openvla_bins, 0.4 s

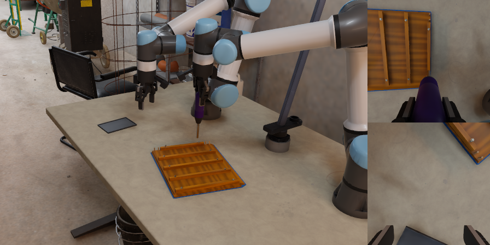R -154 -80 1653, -4 90 42, -41 37 -83, 85. L 62 -95 1502, -5 84 54, -31 -53 79, 36. Camera 1547, 4 -90 -43

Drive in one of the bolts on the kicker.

128 128 128 128 128 128 255 133 136 135 128 128 128 78
